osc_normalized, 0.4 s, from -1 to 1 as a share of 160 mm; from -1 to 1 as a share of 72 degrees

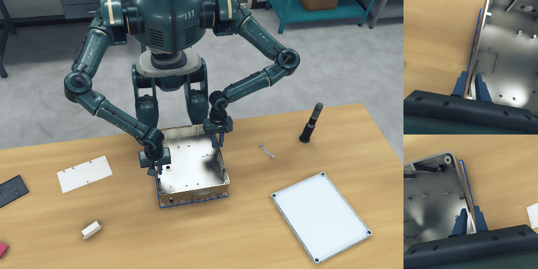R 503 -131 845, 0 0 -100, 0 -100 0, 17. L 417 130 847, 26 -1 -96, 0 -100 1, 21. Base. Camera 1215 -150 1978, -60 16 -79, 20 98 4

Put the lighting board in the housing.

[-0.026, -0.074, 0.288, 0.002, -0.002, -0.041, 0.10, -0.060, 0.049, 0.392, 0.008, 0.025, -0.032, 0.08, 0.000, 0.000, 0.000]
